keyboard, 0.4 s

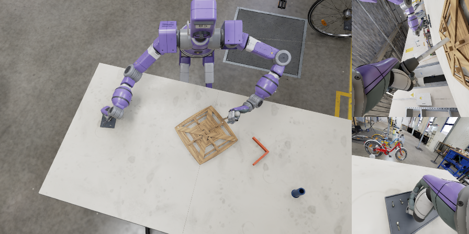R -520 1682 730, -17 98 -14, -66 0 75, 0, tips 18 41 105, 19 54 107, 7 45 62, -10 43 56. L 277 1517 607, -29 12 -95, 90 37 -23, 0, tips 35 -63 103, 20 -37 69, 5 -35 68, -9 -33 63. Base. Camera 1689, -3 92 40, 100 3 0

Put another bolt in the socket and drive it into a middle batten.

R> d38 r12 s9 k2 q14 j3 index 1 -1 -1 L> a36 r19 s5 i2 q8 j3
